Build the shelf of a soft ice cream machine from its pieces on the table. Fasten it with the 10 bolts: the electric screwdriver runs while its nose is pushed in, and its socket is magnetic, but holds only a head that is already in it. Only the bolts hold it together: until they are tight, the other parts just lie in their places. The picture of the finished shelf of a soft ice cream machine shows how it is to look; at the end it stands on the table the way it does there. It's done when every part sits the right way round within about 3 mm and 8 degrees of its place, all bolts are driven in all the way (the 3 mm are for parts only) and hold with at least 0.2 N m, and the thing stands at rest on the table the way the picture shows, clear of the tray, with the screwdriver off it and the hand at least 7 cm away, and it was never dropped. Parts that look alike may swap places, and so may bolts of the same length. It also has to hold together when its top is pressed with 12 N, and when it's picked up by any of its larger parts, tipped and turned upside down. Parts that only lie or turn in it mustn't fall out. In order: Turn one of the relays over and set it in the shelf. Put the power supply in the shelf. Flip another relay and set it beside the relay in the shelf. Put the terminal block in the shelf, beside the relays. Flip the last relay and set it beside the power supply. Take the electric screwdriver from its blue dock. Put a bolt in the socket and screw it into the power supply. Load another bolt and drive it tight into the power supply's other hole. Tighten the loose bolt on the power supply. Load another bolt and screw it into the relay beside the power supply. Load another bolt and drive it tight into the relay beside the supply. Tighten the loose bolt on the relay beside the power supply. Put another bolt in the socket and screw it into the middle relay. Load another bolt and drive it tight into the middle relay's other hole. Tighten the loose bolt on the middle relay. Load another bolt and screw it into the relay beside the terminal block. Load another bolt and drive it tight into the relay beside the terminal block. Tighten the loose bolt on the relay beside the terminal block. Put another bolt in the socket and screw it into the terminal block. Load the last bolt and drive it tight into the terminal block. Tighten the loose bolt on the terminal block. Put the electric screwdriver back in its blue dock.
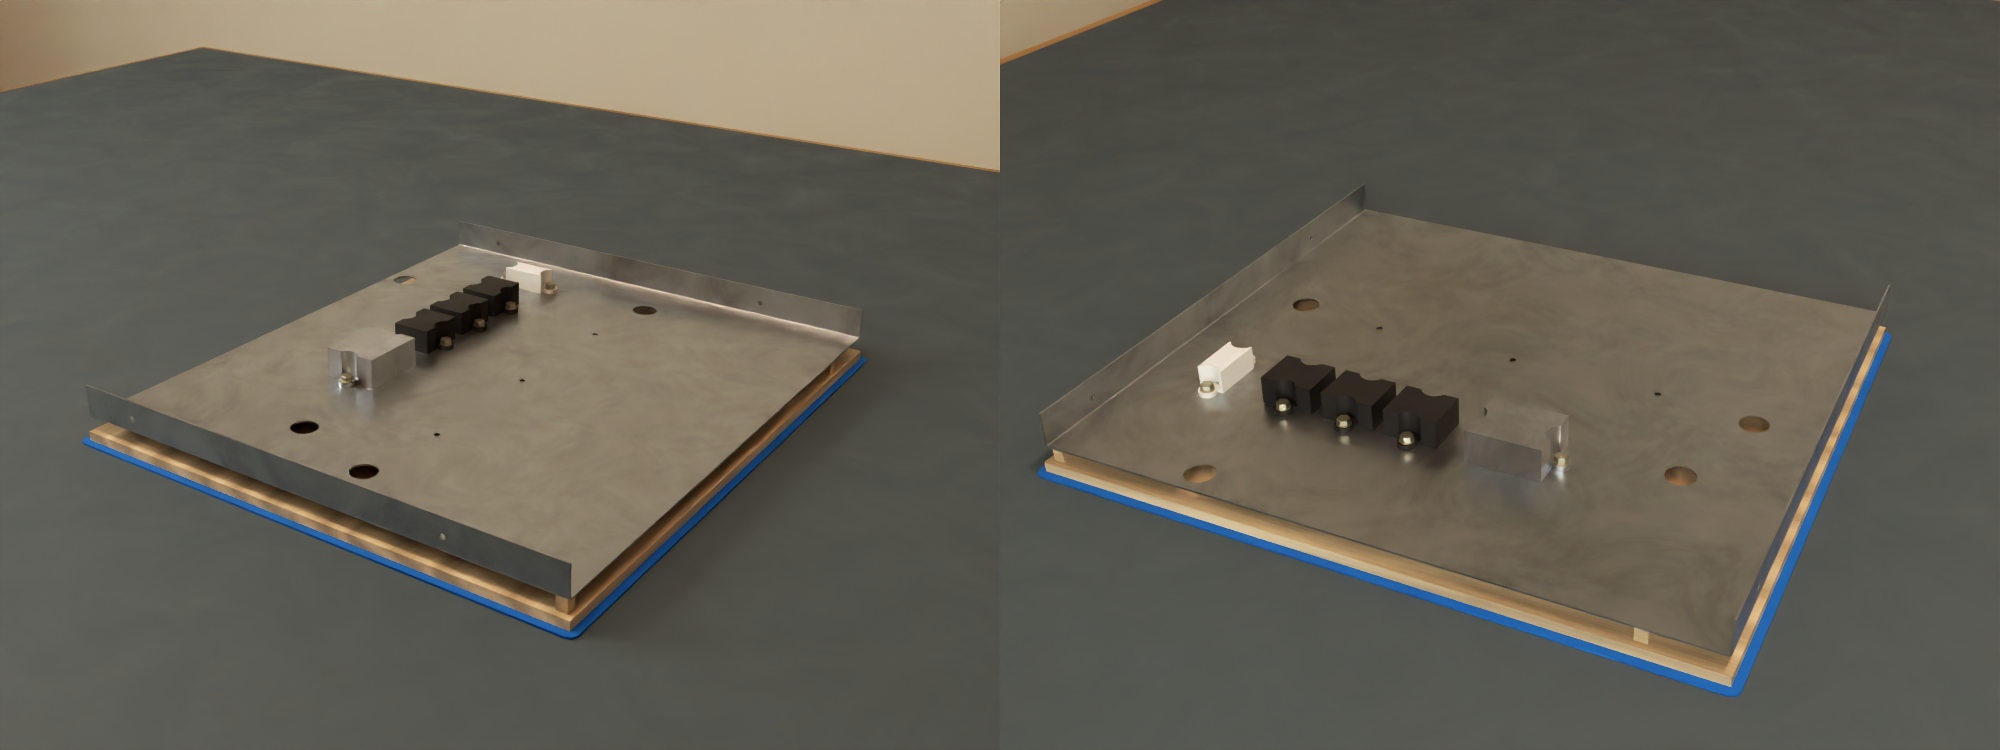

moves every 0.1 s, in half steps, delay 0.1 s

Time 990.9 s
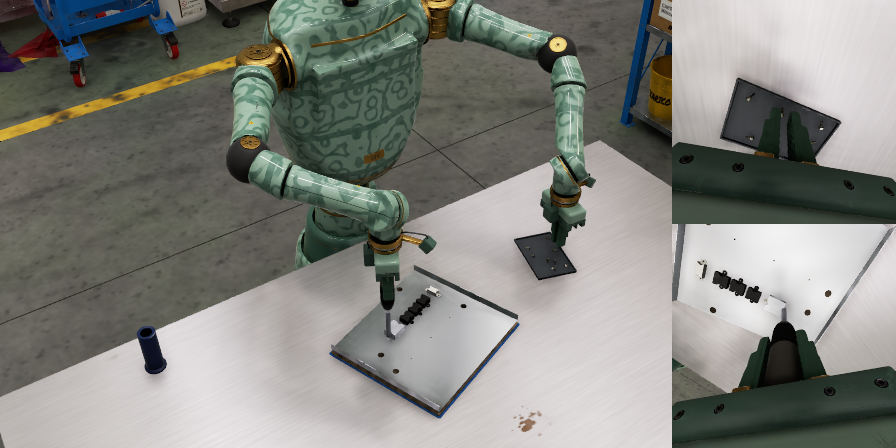C540 R511805560501600501499501400029e445737588 L616838628500600500541499409010e617744690

R500508500
hold
R498506500
hold
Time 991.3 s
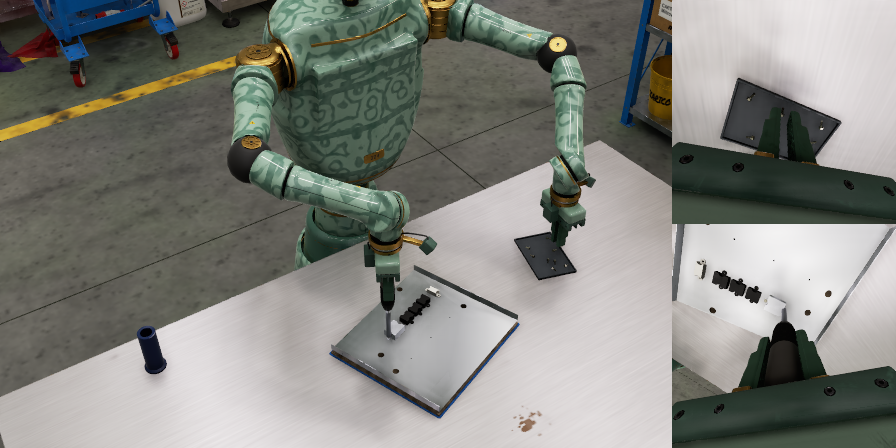C540 R511805559501600501499501400029e445738588 L616838629500600499541499409010e617744690

hold
hold
hold
R498508502
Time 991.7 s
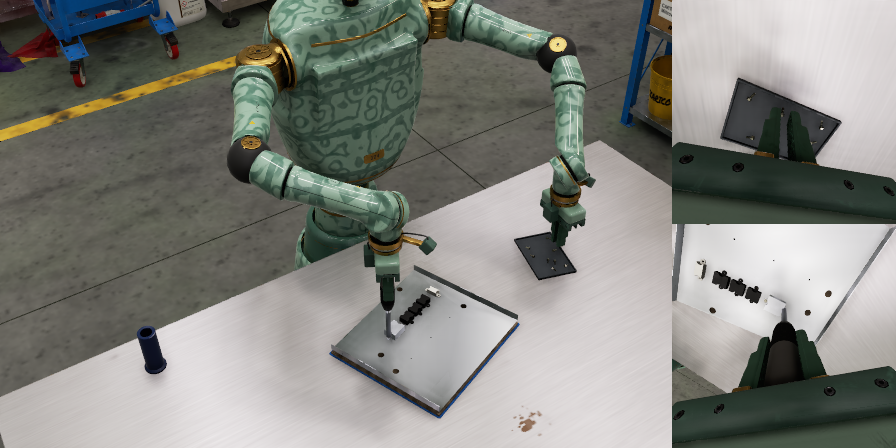C540 R511805559501600501499501400029e445738588 L616838629500600499541499409010e617744690

R498510502
L498502500500498500500
R498508500500500502500 L492508497500494500500
L490516495500490500500
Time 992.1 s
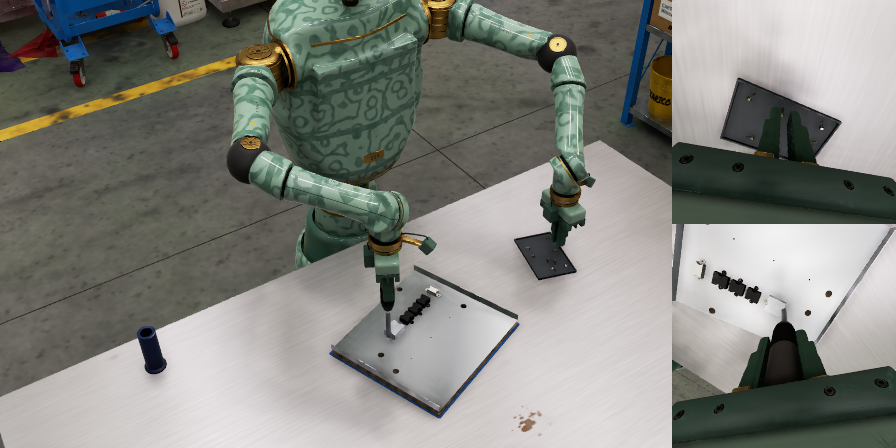C540 R511806560501600501499501400029e445738588 L616838629500600499541499409010e617744690

R498510500 L490518495500490500500
L492516497500492500500
L496512498
L498510500
